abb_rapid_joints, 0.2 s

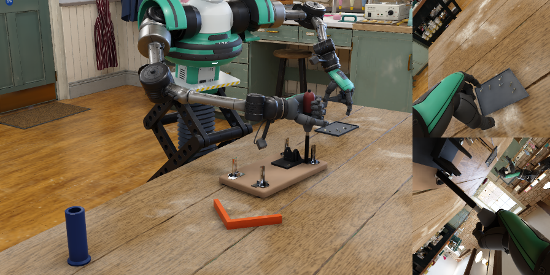R joints 60 34 -53 65 -41 46 0, 689 -78 168, 86 51 -6, -52 85 -12, 0, tips 35 64 103, 20 37 69, 6 36 69, -9 31 66, -21 29 65. L joints 52 88 -63 132 50 -65 67, 403 308 71, -17 -4 -99, -96 -23 17, 51, tips 15 -1 124, 15 -92 125, 6 -43 74, -10 -41 66, -21 -39 60. Torso joints 225. Base. Camera 1634 -1265 594, -75 59 -31, 62 78 -1
T_ROB_R: MoveAbsJ [60.2,33.7,-53.2,65.3,-41.1,46.0,0.4], vmax, fine, tool0;
T_ROB_R: g_MoveTo 0.0;
T_ROB_R: Set_thumb [34.9,63.7,102.9];
T_ROB_R: Set_index [19.9,37.4,68.7];
T_ROB_R: Set_middle [5.9,35.8,68.9];
T_ROB_R: Set_ring [-9.0,31.1,66.0];
T_ROB_R: Set_little [-21.1,29.0,64.7];
T_ROB_L: MoveAbsJ [51.8,87.5,-62.7,131.7,50.2,-64.7,67.3], vmax, fine, tool0;
T_ROB_L: g_MoveTo 51.3;
T_ROB_L: Set_thumb [15.2,-1.2,124.5];
T_ROB_L: Set_index [15.1,-91.8,124.9];
T_ROB_L: Set_middle [6.4,-43.4,74.1];
T_ROB_L: Set_ring [-10.2,-40.7,65.7];
T_ROB_L: Set_little [-21.4,-39.2,59.7];
Set_torso [225.3];
Set_base [0.0,0.0,0.0];

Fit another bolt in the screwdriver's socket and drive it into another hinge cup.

T_ROB_R: MoveAbsJ [59.1,31.6,-49.9,59.0,-36.5,51.0,-0.9], vmax, fine, tool0;
T_ROB_R: Set_thumb [34.4,65.1,101.9];
T_ROB_R: Set_index [20.1,43.3,56.8];
T_ROB_R: Set_middle [5.8,42.7,57.5];
T_ROB_R: Set_ring [-10.2,40.6,51.0];
T_ROB_R: Set_little [-21.9,39.1,47.7];
T_ROB_L: Set_thumb [15.0,-1.3,124.5];
T_ROB_L: Set_index [15.2,-91.7,124.9];
T_ROB_L: Set_middle [6.4,-43.4,74.2];
T_ROB_L: Set_ring [-10.3,-40.7,65.3];
T_ROB_L: Set_little [-21.1,-39.3,59.3];
Set_base [0.1,-0.2,0.0];
